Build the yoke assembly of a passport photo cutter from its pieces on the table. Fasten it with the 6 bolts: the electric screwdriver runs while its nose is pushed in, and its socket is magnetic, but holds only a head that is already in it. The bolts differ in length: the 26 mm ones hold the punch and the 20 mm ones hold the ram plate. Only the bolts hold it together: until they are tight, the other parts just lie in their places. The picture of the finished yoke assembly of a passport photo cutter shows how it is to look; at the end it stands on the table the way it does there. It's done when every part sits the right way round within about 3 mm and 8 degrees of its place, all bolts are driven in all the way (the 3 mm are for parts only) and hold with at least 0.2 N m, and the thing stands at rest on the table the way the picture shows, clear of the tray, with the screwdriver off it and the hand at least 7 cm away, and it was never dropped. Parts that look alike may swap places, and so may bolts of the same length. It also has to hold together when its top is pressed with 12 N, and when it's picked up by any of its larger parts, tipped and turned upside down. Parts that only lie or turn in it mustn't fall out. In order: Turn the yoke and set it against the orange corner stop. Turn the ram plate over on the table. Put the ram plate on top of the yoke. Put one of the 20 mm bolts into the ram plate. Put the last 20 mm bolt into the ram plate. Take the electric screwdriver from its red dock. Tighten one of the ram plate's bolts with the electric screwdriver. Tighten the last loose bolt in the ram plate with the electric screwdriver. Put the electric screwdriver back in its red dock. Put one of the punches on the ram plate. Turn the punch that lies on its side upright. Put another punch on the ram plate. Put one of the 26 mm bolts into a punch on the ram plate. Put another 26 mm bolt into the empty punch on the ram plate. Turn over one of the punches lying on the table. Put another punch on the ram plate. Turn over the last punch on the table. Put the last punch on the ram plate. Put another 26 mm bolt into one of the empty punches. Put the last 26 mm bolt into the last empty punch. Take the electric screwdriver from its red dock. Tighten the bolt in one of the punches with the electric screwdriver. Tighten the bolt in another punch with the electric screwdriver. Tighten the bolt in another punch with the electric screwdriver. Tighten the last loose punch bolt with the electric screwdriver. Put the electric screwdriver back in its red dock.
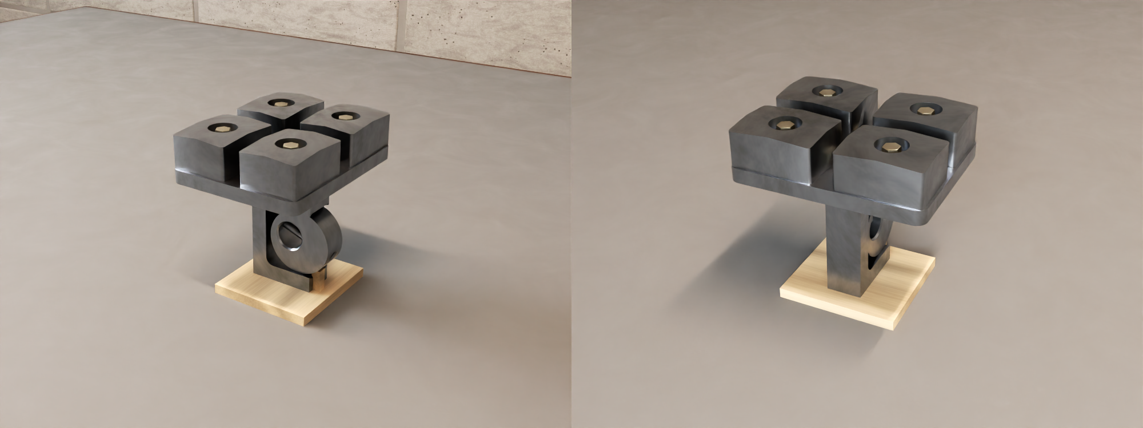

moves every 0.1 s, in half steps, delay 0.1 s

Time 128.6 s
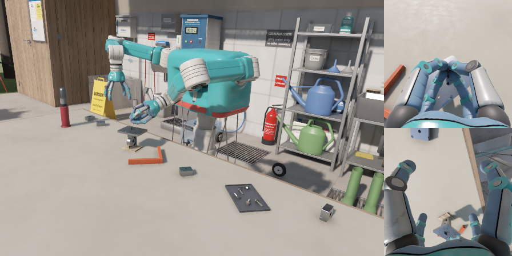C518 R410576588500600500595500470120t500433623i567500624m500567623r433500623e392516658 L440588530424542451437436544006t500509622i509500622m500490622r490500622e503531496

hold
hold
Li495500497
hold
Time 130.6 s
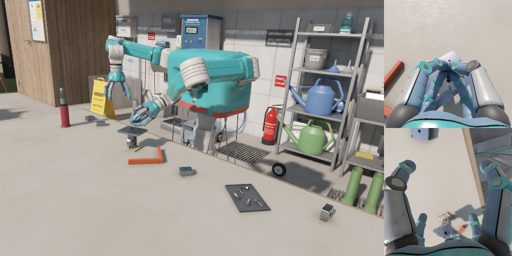C518 R410576588500600500595500470120t500433623i567500624m500567623r433500623e392516658 L441591530426548453434438542006t500510622i510500623m500490622r490500623e504531496

L504504501i495501497r505501497
L504504501i495501498r505501498
L501504503t500495498i495501498r505501498e496496505
Li495501498r505501498
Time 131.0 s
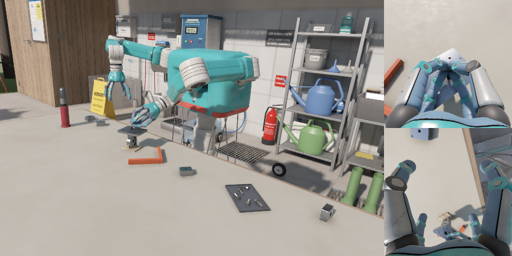C518 R410576588500600500595500470120t500433623i567500624m500567623r433500623e392516658 L441592530426548453434438542006t500510622i510500623m500490622r490500622e503531496

L501498503i495501498r505501498
Li495501497r505501497
Li495501497r505501497
Li495501497r505501497
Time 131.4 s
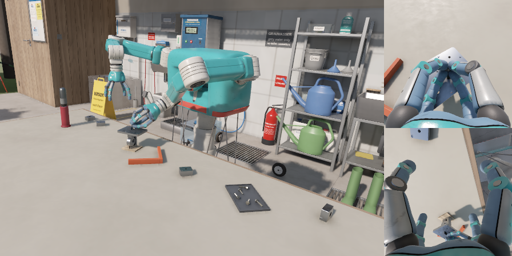C518 R410576588500600500595500470120t500433623i567500624m500567623r433500623e392515658 L441593531426548453434438542006t500509623i509500623m500490622r490500622e503531497

Li495501498r505501498
Li495501498r505501498
Lt500495497i495501498r505501498
Li495501497r505501497
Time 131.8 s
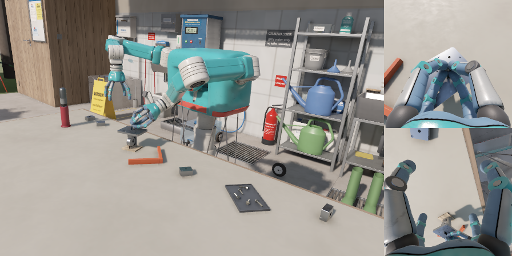C518 R410576588500600500595500470120t500433623i567500624m500567623r433500623e392515658 L441593531426548453434438542006t500509623i509500623m500490622r490500623e503531497

Li495501497r505501497
L500500500i495501498r505501498
L500502500i495501498r505501498
L502502501i495501498r505501498
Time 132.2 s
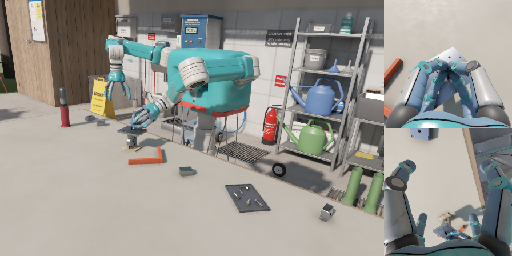C518 R410576588500600500595500470120t500433623i567500624m500567623r433500623e392515658 L441593530426548453434438542006t500509622i509500623m500490622r490500622e503531497

L503500503i495501498r505501498
Li495501498r505501498
L502498501i495501497r505501497
Li495501497r505501497
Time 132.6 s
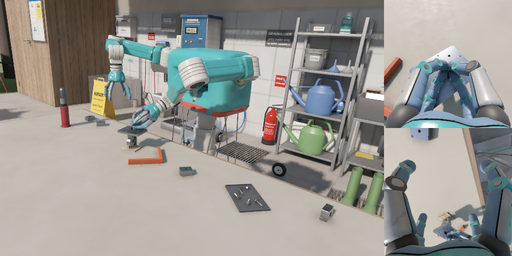C518 R410576588500600500595500470120t500433623i567500624m500567623r433500623e392515658 L441594531426548453434438542006t500509622i509500623m500490622r490500623e502531497

Li495501497r505501497
Li495501498m500506497r504501498
Li496501498r504501498
Li496501498m500505497r504501498
Lt500496498i496501498r504501499
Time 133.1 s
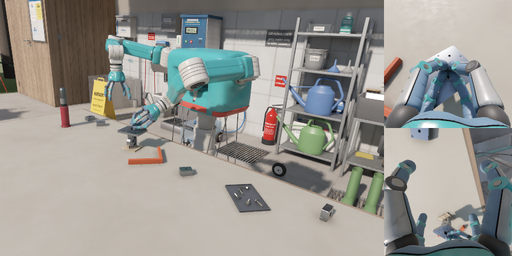C518 R410576588500600500595500470120t500433623i567500624m500567623r433500623e392515658 L441594531426548453434438542006t500509622i510500623m500490622r490500622e503532497

L503498503i496501498r503501499
L505498504i496501498r503501499e493492506
L507498505i496501498m500505498r503501498e492484510
L505496504i496501498r503501498e492482510
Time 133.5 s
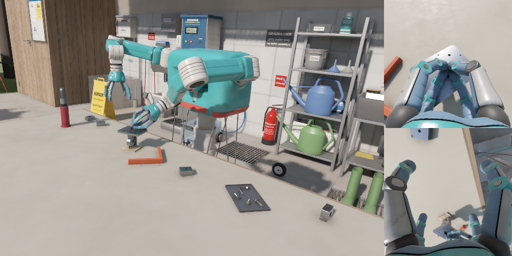C518 R410576588500600500595500470120t500433623i567500624m500567623r433500623e392516658 L442594531426548453434438542006t500509622i510500623m500490622r490500623e502531498

L506496502i496501498r504501498e493484508
L505498504i496501498r504501498
L503494503i496501499r504501499
L503494503i496501499r504501499
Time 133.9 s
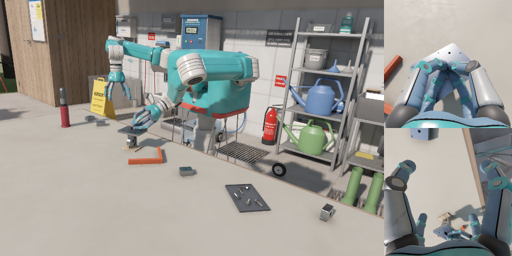C518 R410576588500600500595500470120t500433623i567500624m500567623r433500623e392516658 L443594531426548453433438542007t500509622i510500623m500489623r489500623e501528499

Li496501498r504501498
Li496501498r504501498
Li496501498r504501498
Li496501498r503501498
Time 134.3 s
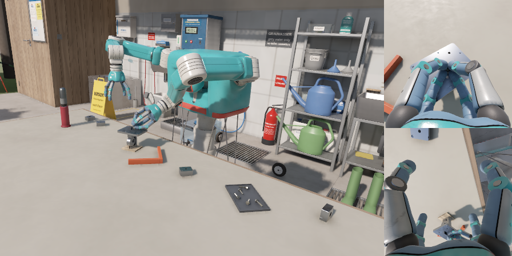C518 R410576588500600500595500470120t500433623i567500624m500567623r433500623e392516658 L443594532426548453434438542006t500509622i510500623m500489623r490500623e500528499

Lt500497499i497501499m500504498r502501499
Lt500499500i499500500m500501500r501500500
Lt500501500i501500500m500499500r499500500
Lt500502500i502500500m500498500r498500500
